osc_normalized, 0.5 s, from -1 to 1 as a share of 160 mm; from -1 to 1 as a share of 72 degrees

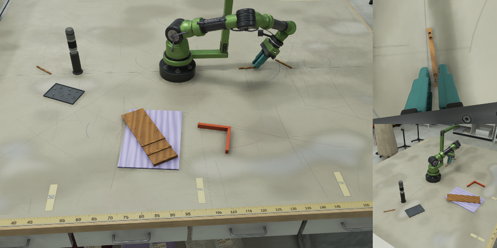R -19 379 23, 5 -54 -84, -100 -9 -1, 15. Camera 1506 -97 1079, -73 7 -68, 8 100 2

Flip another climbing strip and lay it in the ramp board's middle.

[0.001, 0.013, -0.035, 0.000, 0.000, 0.000, 0.68]
